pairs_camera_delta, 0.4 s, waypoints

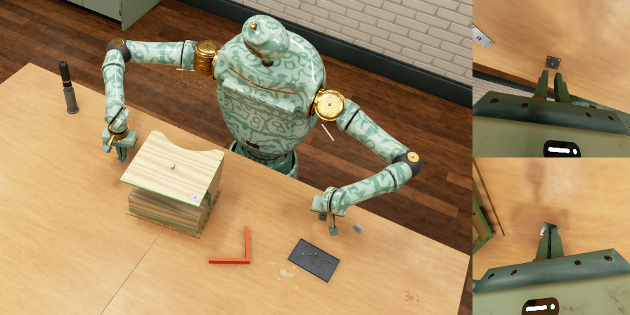R -410 -9 1825, -8 62 78, -99 -14 1, 3. L 304 182 1746, 1 24 97, -98 -18 5, 13. Camera 1442, 8 -66 -75

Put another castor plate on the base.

R: position x=+29 y=-52 z=-139 rotation rx=+0.7 ry=-4.4 rz=-5.2 grip=-3 | L: position x=+0 y=+0 z=+0
